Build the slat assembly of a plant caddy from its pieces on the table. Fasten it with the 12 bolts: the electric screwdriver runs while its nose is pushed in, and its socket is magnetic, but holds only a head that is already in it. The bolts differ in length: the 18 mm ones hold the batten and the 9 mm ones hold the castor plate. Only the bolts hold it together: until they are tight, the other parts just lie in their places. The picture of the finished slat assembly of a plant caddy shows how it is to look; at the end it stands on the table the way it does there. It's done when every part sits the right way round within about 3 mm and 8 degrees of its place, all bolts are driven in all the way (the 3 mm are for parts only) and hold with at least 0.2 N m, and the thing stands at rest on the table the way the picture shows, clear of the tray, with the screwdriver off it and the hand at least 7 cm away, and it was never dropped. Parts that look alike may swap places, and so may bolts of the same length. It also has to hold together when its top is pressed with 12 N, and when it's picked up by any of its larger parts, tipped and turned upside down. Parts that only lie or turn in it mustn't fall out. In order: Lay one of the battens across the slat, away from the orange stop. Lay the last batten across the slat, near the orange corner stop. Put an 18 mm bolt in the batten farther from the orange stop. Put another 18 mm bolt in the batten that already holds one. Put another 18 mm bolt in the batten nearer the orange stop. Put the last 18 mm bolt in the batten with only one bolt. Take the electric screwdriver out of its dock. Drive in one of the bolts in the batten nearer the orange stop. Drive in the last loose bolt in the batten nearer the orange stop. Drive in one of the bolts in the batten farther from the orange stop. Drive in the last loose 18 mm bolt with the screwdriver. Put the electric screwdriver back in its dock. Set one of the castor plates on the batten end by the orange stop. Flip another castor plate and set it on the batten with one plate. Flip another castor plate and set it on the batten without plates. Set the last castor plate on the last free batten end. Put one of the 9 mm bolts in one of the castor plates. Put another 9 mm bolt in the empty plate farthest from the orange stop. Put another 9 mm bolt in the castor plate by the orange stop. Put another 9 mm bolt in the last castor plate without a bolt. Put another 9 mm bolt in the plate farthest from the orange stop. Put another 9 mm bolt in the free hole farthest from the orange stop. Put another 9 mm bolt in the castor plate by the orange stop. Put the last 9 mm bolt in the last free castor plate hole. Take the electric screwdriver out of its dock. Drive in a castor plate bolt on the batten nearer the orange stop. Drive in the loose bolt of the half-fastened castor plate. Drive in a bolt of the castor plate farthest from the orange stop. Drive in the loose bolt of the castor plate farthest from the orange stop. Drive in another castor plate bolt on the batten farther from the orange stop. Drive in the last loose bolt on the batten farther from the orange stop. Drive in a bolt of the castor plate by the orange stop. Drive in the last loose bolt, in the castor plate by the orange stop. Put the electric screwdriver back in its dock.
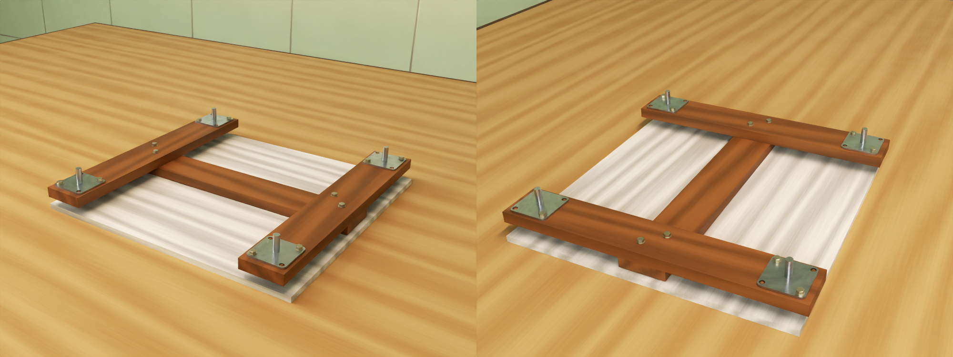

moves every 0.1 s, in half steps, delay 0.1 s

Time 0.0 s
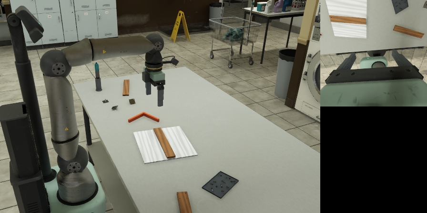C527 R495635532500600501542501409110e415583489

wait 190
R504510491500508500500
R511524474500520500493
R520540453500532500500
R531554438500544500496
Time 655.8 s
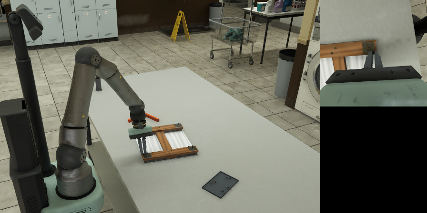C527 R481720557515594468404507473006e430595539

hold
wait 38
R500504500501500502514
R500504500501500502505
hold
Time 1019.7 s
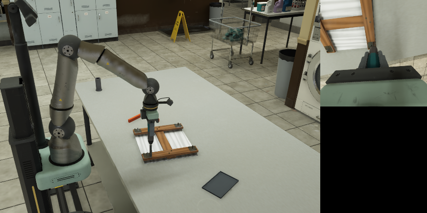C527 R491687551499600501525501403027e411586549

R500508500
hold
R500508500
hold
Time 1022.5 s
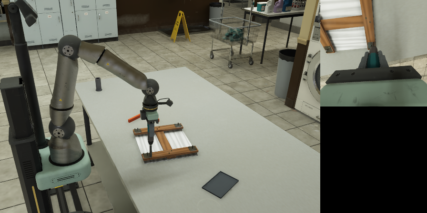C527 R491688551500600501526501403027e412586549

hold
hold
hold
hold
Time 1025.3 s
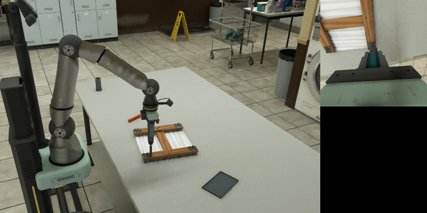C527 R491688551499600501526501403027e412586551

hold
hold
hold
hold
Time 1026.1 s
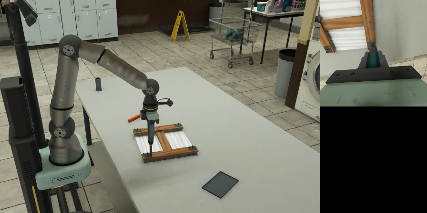C527 R491688551499600501526501403027e412586551

hold
hold
hold
hold
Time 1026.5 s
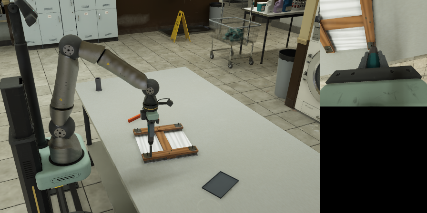C527 R491688551499600501526501403027e412586551

hold
hold
hold
hold
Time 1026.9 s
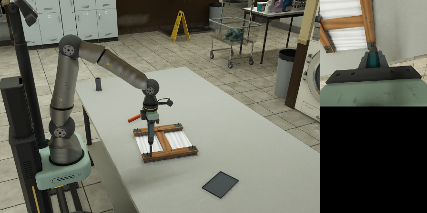C527 R491688551499600501526501403027e412586551

R498508501
R497504504497500499500
R497500511490500498500
R495500521482500496500
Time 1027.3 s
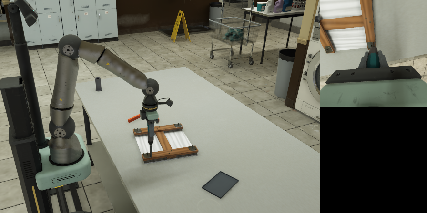C527 R490688551500600499526499403027e411585551

R490504528474500493500
R488506533471500493500
R490508532471500493500
R492510532471500493500
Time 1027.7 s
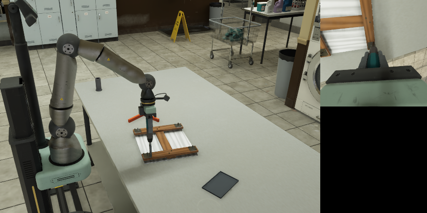C527 R489688558506597478525477406027e409585555

R494510528477500494500
R496508518485500497500
R498502513492500498500
R498498508
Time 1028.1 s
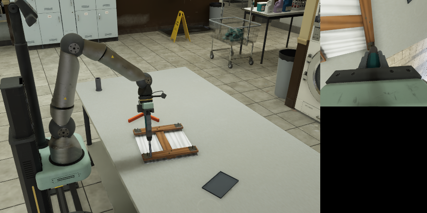C527 R487690563510592462523461411027e411586558

R498486505
R497466504
R496456502505500502500
R495460496515500503500
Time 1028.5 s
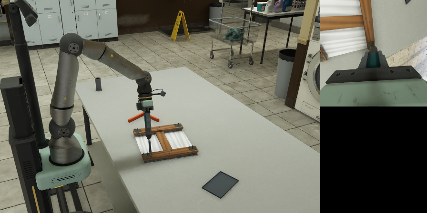C527 R487685564510592462523461411027e408585557

R493470486523500506500
R490480476529500507500
R490488473532500508500
R492494472532500508500
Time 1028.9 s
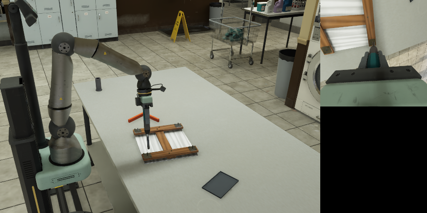C527 R485679561506597478525477406027e403584553

R495500478527500508500
R496506484519500506500
R499508489513500502500
hold
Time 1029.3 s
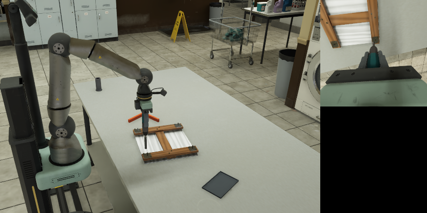C527 R484680556500600498525498403027e401584550

R499500498
hold
hold
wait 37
R497500499
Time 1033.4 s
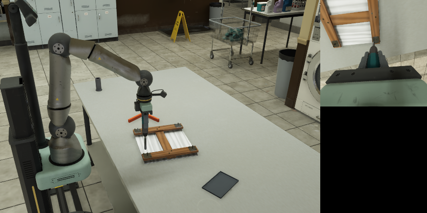C527 R484680556500600501525500403027e401584550

R492504498
R486508496501500502500
R489514497
R497518499
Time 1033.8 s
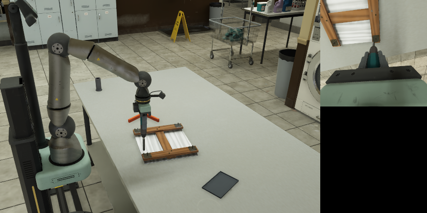C527 R482682555500600501525501403027e401584550

R500520500
R500518500
R500514500
R500512500
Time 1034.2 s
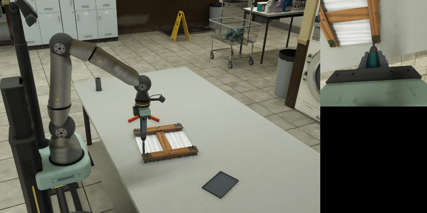C527 R482686555500600501525501403027e403584550

hold
R498508501
hold
R498506501
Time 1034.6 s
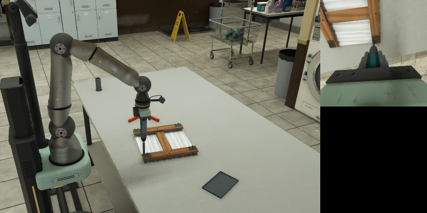C527 R482687555500600501525501403027e403584550

R500508500
hold
R500508500
hold
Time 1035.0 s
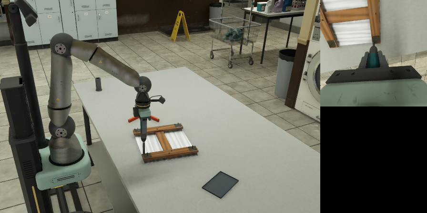C527 R482687555500600501525501403027e403584550

R500508500
R500508500
hold
R498508501
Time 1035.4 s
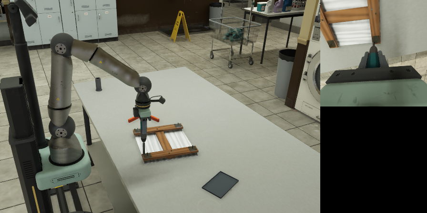C527 R482687555499600501525501403027e404584551

hold
R500510500
hold
hold
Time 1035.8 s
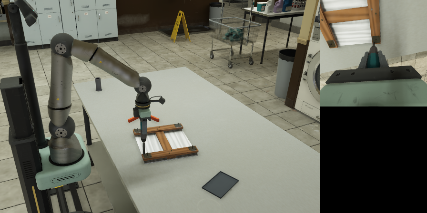C527 R482688555499600501525501403027e404584551

R498508501
hold
hold
R500508500
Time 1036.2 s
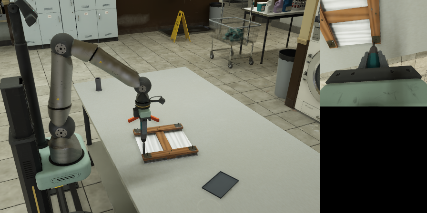C527 R482688555500600501525501403027e404584551

R500510500
hold
hold
hold
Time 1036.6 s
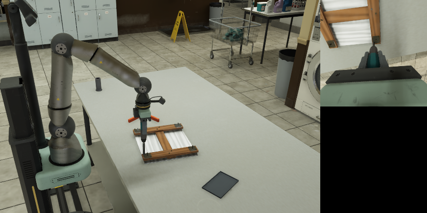C527 R482688555499600501525501403027e404584551

hold
hold
hold
hold
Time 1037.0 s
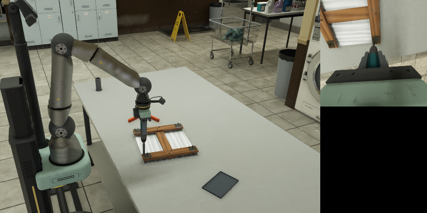C527 R482688555499600501526501403027e404584551

R498508501
R498510501
R500510500500504500500
hold
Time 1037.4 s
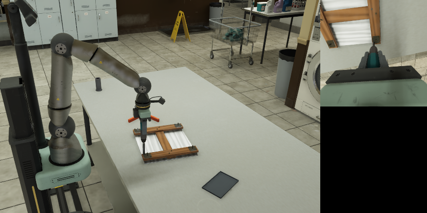C527 R482688555500600501525501403027e404584551

R500508500
hold
hold
R500510500
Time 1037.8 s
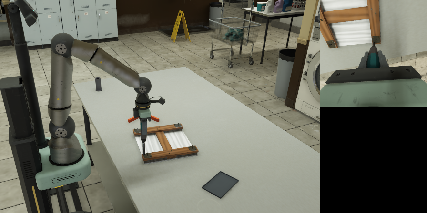C527 R482688555500600501525501403027e404584551

hold
hold
hold
hold
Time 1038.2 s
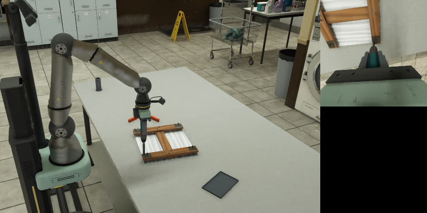C527 R482688555499600501525501403027e404584551

hold
hold
hold
hold
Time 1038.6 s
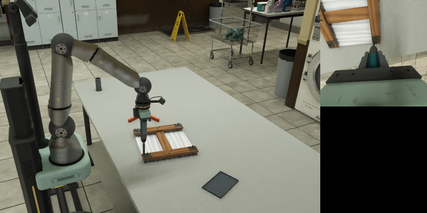C527 R482688555499600501525501403027e404584551

hold
hold
hold
hold
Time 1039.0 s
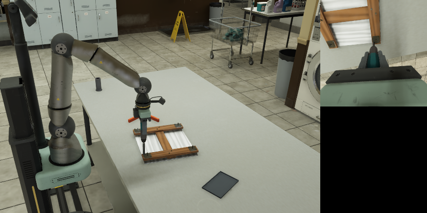C527 R482688555499600501525501403027e404584551

hold
hold
hold
hold
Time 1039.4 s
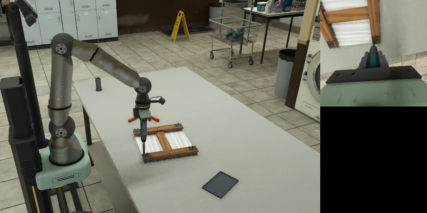C527 R482688555499600501525501403027e404584551

hold
hold
hold
hold
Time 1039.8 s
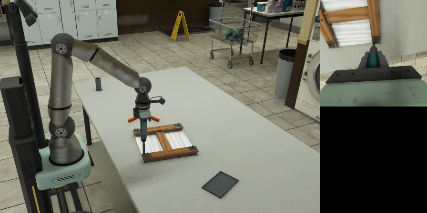C527 R482688555499600501525501403027e404584551

hold
hold
hold
hold
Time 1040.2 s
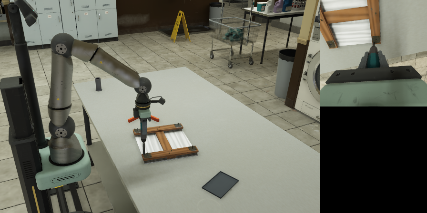C527 R482688555499600501525501403027e404584551

hold
hold
hold
hold
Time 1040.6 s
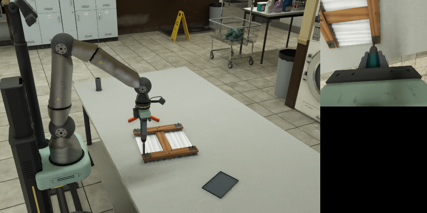C527 R482688555499600501525501403027e404584551

hold
hold
hold
hold
